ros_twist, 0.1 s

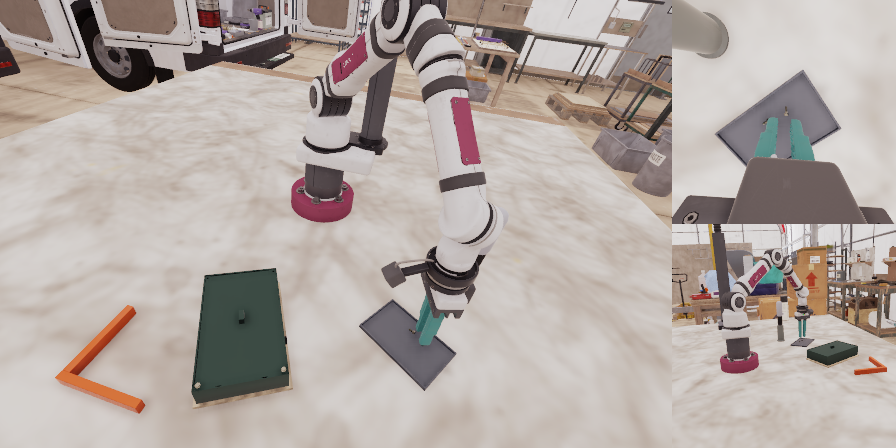R 360 278 801, -2 5 -100, 97 25 -1, 14. Camera 697 155 1258, -78 -12 -62, -23 97 10

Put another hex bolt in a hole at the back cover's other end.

twist: {linear: {x: 0.008, y: 0.003, z: -0.042}, angular: {x: 0.03, y: -0.02, z: 0.27}}
gripper: {position: 0.014}
